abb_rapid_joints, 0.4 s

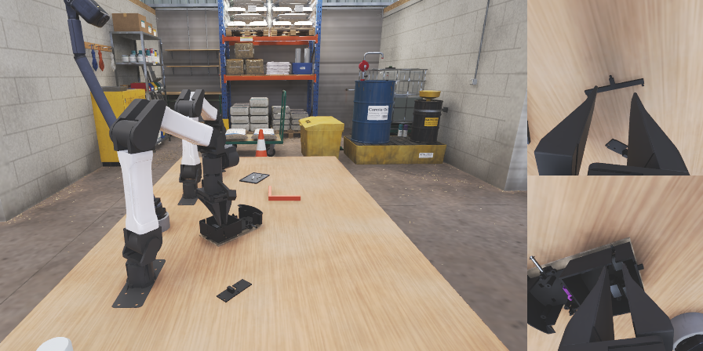R joints 55 2 113 65 90 -73, 246 -109 74, 0 0 -100, -79 -62 0, 17. L joints -75 3 116 62 89 -9, 117 524 58, 1 -2 -100, -91 41 -2, 40. Camera 368 -1014 498, 0 96 -30, 100 -1 -1
T_ROB_R: MoveAbsJ [54.8,1.8,113.5,64.7,89.8,-73.2], vmax, fine, tool0;
T_ROB_R: g_MoveTo 17.1;
T_ROB_L: MoveAbsJ [-74.7,3.3,116.0,61.6,89.2,-9.1], vmax, fine, tool0;
T_ROB_L: g_MoveTo 40.2;

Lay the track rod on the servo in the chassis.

T_ROB_R: MoveAbsJ [43.6,1.0,111.1,65.4,89.8,-60.8], vmax, fine, tool0;
T_ROB_R: g_MoveTo 19.3;
T_ROB_L: MoveAbsJ [-69.5,4.0,116.6,60.2,89.2,-27.9], vmax, fine, tool0;
T_ROB_L: g_MoveTo 28.2;
